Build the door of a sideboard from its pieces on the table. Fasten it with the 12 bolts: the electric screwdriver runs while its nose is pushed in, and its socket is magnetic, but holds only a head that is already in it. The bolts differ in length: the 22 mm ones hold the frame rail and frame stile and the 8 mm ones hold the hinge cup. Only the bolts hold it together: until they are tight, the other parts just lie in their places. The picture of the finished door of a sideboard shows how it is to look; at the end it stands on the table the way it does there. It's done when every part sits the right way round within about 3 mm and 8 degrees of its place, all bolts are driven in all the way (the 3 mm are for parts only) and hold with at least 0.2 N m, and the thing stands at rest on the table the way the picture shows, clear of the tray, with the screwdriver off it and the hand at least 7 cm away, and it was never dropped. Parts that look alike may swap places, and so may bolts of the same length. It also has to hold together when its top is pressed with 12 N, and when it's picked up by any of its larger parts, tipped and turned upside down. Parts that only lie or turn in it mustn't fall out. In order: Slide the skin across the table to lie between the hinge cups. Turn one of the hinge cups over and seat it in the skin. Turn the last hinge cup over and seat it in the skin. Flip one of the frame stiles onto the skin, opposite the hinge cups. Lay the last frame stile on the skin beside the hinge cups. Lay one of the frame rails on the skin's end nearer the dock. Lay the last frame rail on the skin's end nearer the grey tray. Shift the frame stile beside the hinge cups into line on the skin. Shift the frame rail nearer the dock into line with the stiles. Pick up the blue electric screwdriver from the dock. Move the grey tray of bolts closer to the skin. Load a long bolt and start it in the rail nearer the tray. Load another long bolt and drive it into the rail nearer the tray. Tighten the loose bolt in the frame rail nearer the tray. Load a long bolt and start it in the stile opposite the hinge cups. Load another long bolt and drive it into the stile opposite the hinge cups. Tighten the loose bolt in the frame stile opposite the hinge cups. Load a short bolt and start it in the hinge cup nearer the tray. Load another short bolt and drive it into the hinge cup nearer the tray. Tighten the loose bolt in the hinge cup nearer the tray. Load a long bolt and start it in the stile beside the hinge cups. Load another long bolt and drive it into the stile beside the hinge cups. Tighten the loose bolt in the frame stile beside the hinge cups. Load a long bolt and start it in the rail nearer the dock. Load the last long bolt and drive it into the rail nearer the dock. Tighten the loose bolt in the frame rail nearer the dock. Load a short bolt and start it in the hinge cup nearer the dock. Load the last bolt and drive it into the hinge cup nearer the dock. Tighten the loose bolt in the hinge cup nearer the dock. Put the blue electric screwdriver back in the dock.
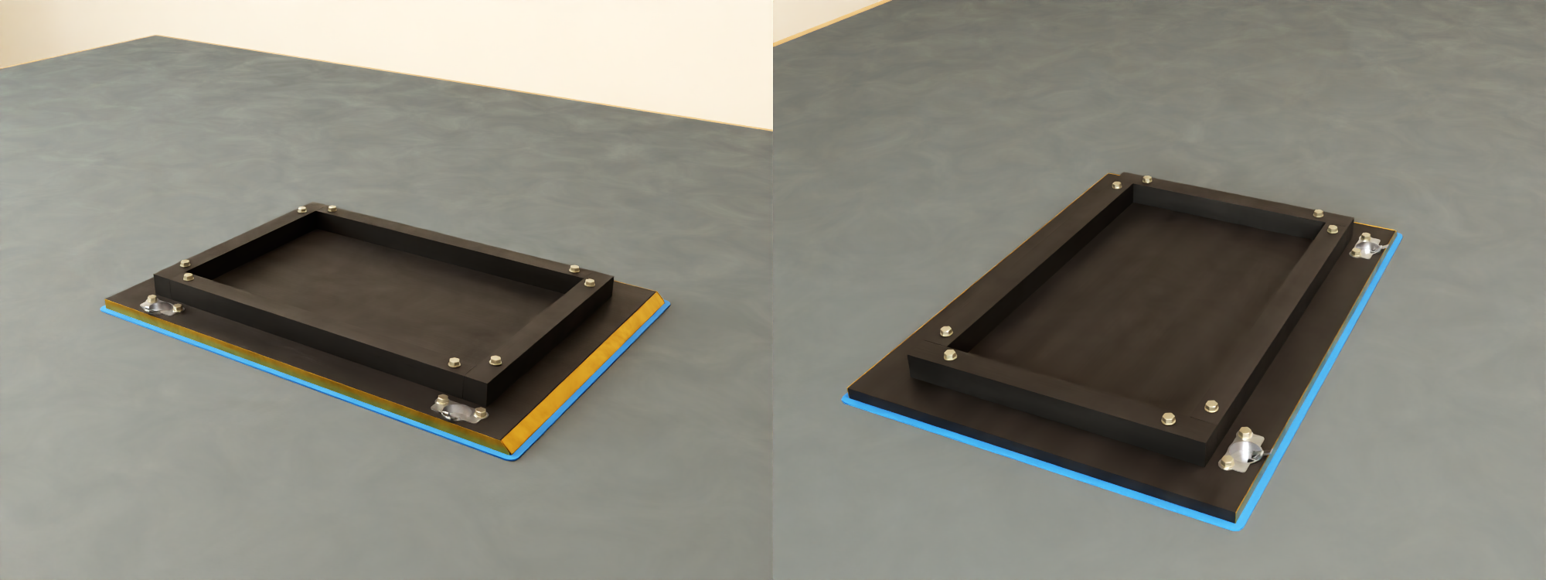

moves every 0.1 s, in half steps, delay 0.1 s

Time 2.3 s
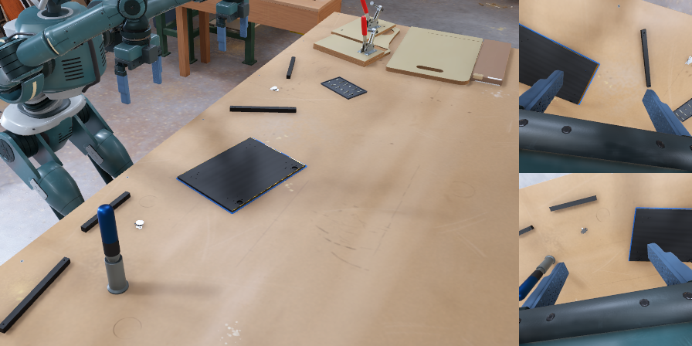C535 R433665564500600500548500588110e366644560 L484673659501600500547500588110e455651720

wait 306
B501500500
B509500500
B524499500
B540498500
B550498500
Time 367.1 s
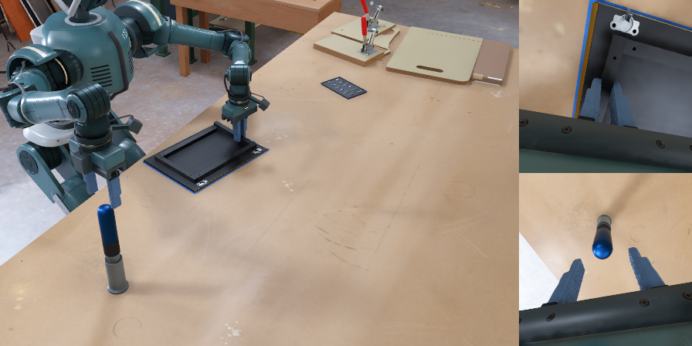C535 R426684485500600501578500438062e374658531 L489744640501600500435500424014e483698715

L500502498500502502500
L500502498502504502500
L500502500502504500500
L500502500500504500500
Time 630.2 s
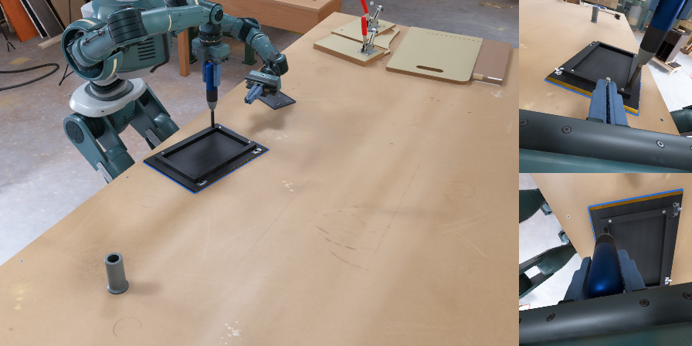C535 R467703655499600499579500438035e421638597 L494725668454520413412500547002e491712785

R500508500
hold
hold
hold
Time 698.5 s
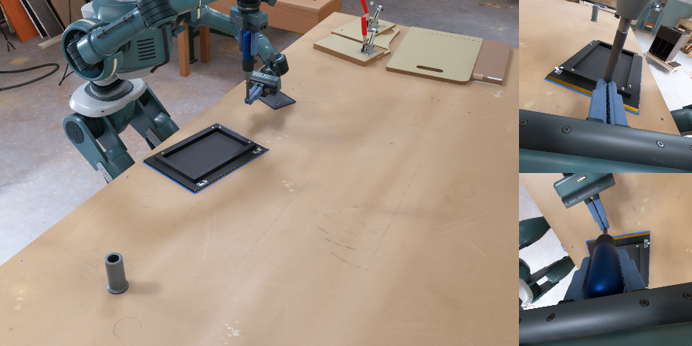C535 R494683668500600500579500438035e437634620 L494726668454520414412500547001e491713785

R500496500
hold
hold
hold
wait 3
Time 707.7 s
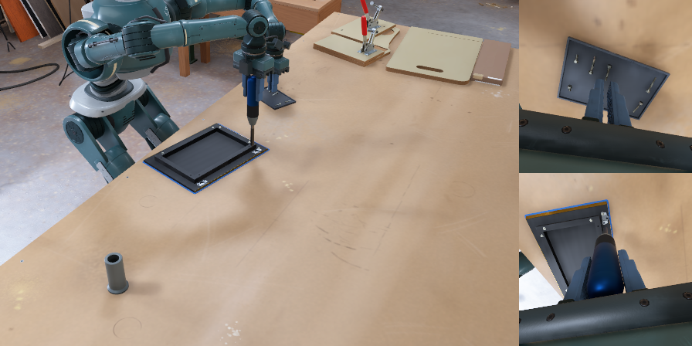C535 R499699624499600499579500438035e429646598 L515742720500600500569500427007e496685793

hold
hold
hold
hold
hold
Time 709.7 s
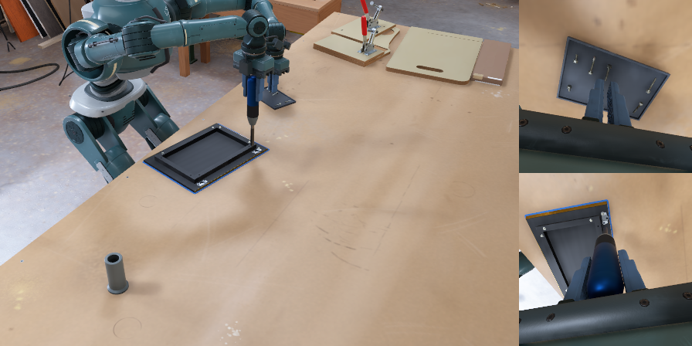C535 R499699624499600499579500438035e429646598 L515743720500600500569500427007e496685793

hold
hold
hold
hold
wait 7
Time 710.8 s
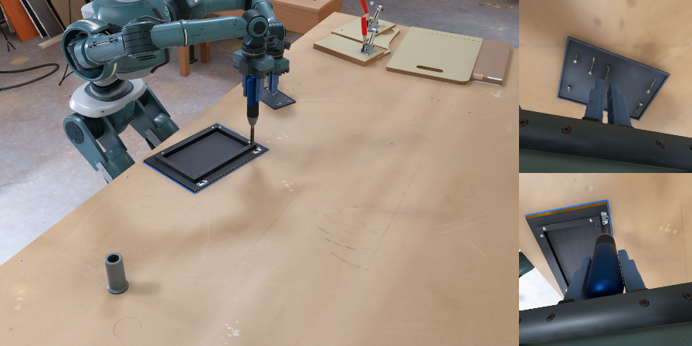C535 R499699624499600499579500438035e429646598 L515743720500600500569500427007e496685793

hold
hold
hold
hold
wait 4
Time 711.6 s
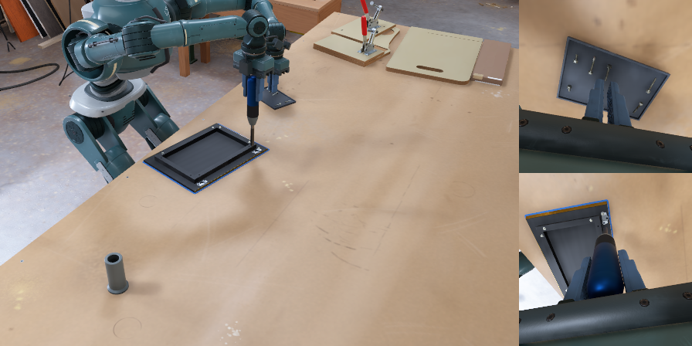C535 R499699624499600499579500438035e429646598 L515743720500600500569500427007e496685793

hold
hold
hold
hold
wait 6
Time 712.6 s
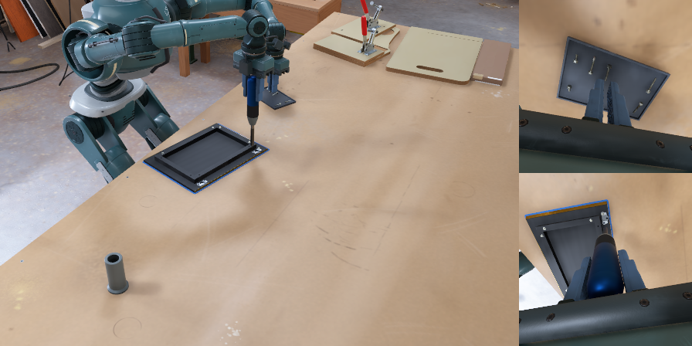C535 R499699624499600499579500438035e429646598 L515743720500600500569500427007e496685793

hold
hold
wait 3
R500498502 L502502504
R503502506 L505508506
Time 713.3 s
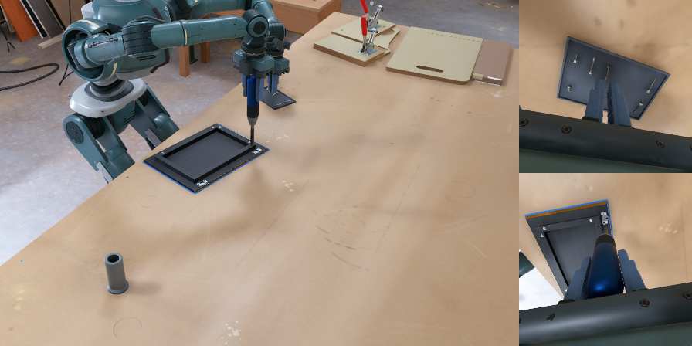C535 R499699624499600499579500438035e429646598 L515743720500600500569500427007e496685793

R505506510 L507514507
R507508509 L507518509500498500500
R503510506 L505516508
R500514502 L502514504
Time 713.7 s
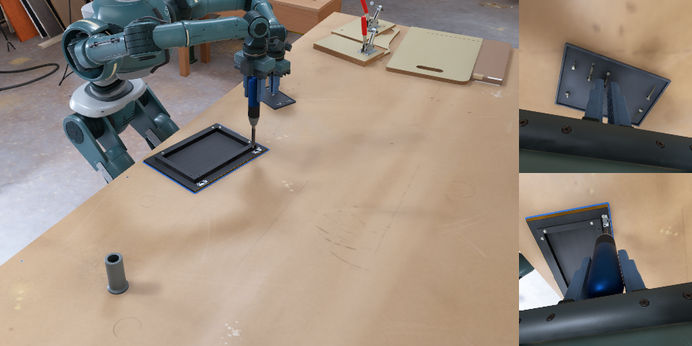C535 R500700626499600499579500438035e430647599 L517746722500600500569500428007e495686794

R500514500 L502510502
R500510500 L500508500
R500508500
R500508500 L500502500498500500493
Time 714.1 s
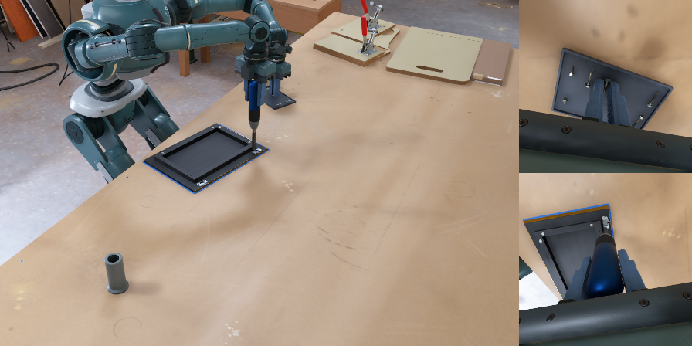C535 R500704626499600499579500438035e430648598 L517748722500600500569500428007e495686794

R500506500
R498504500 L500502500500500500500
hold
hold
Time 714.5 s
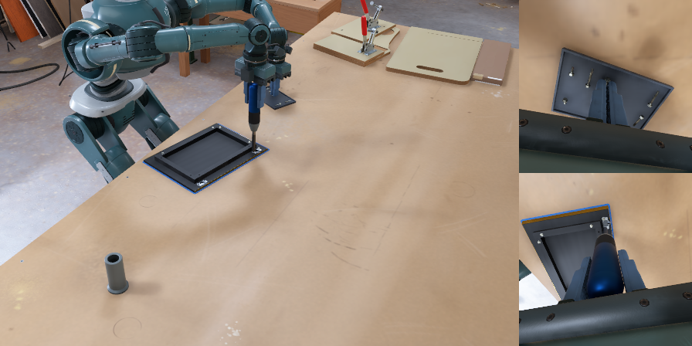C535 R500705626500600499579500438035e430648598 L517748722500600500569500428002e495686794

hold
hold
hold
hold
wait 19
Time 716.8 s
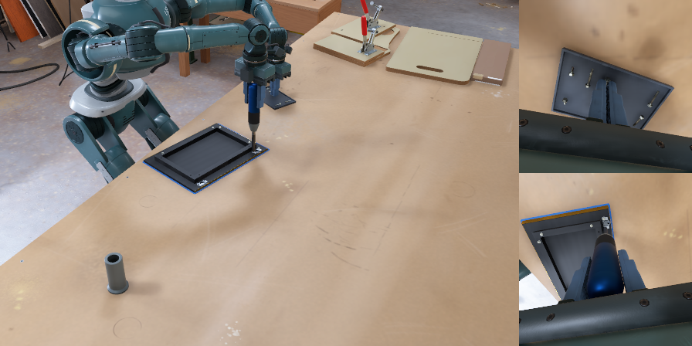C535 R500705626500600499579500438035e430648598 L517748722500600500569500428002e495686794

hold
hold
hold
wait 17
R502498502
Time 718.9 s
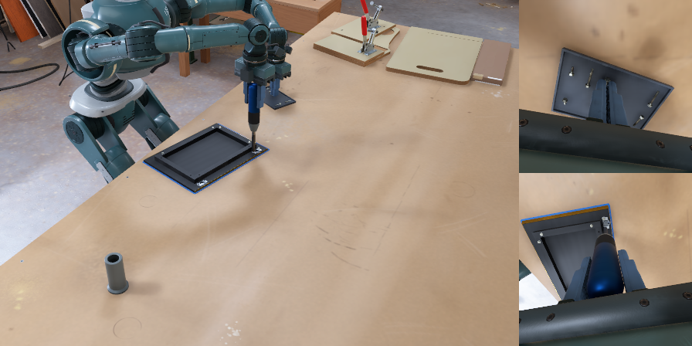C535 R500705626500600499579500438035e430648598 L517748722500600500569500428002e495686794

R502494502
hold
hold
R500500500
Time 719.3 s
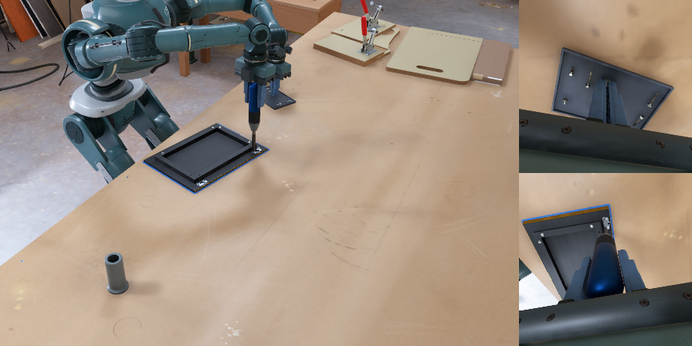C535 R500705626499600499579500438035e431648598 L517748722500600500569500428002e495686794

R500502500
R500502500
hold
hold
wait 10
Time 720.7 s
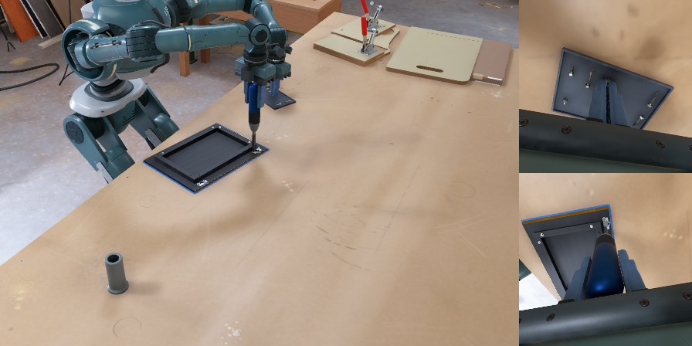C535 R500705626499600499579500438035e431649598 L517748722500600500569500428002e495686794

hold
hold
hold
hold
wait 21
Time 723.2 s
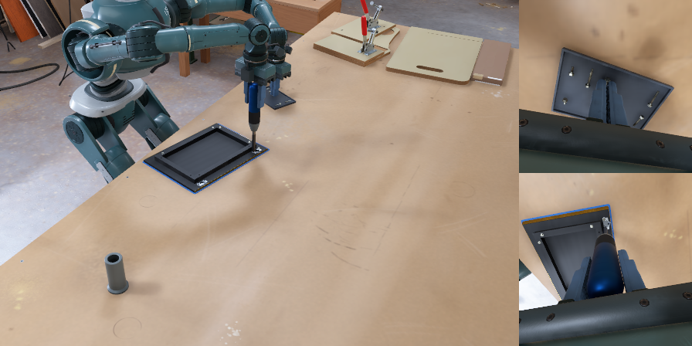C535 R500705626499600499579500438035e431649598 L517748722500600500569500428002e495686794

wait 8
R500498500
R500496500
hold
hold
R500498498
R500500498
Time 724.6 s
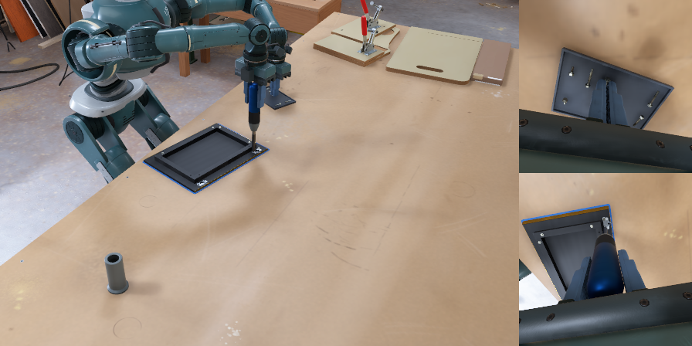C535 R500705626499600499579500438035e431649598 L517748722500600500569500428002e495686794

hold
hold
hold
hold
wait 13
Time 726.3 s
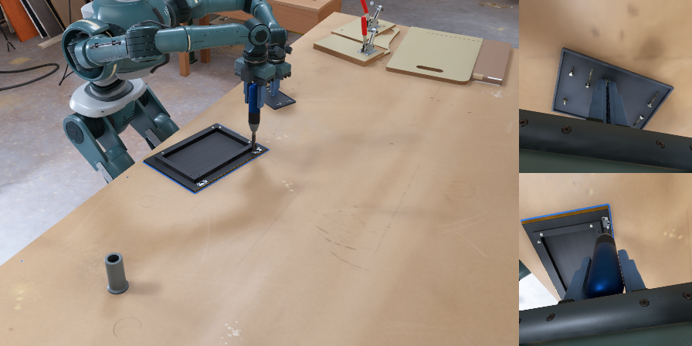C535 R500705626499600499579500438035e430649598 L517748722500600500569500428002e495686794

hold
hold
hold
hold
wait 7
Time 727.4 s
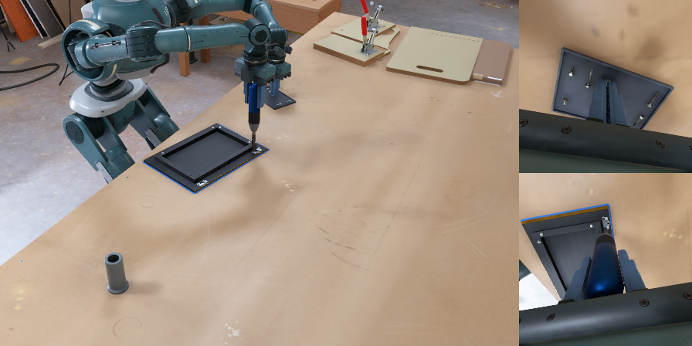C535 R500705626499600499579500438035e430649598 L517748722500600500569500428002e495686794

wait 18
R500498502
R500494502
hold
R500496500
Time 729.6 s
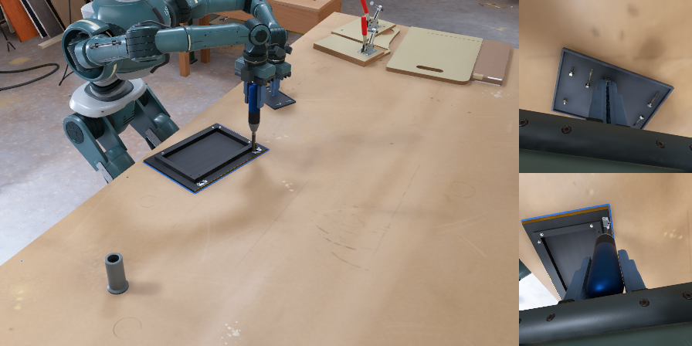C535 R500705626499600499579500438035e431648598 L517748722500600500569500428002e495686794

R500500500
R500502500
R500502500
hold
